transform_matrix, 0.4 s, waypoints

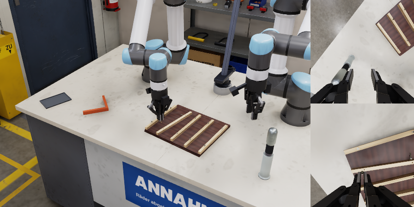R 503 -98 94, 2 5 -100, -92 38 0, 6. L 519 323 272, -1 1 -100, -74 -68 0, 42. Camera 1658 631 1026, -71 -46 -54, -54 84 -2
right matrix: -0.383 -0.924 0.016 0.503 -0.922 0.383 0.045 -0.098 -0.048 0.002 -0.999 0.094; gripper: 0.006
left matrix: 0.678 -0.735 -0.007 0.519 -0.735 -0.678 0.006 0.323 -0.009 0.001 -1.000 0.272; gripper: 0.042

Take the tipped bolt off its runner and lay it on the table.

right matrix: -0.311 -0.937 0.160 0.486 -0.825 0.350 0.443 -0.227 -0.471 0.005 -0.882 0.081; gripper: 0.000
left matrix: 0.816 -0.578 -0.005 0.488 -0.578 -0.816 0.001 0.192 -0.005 0.002 -1.000 0.225
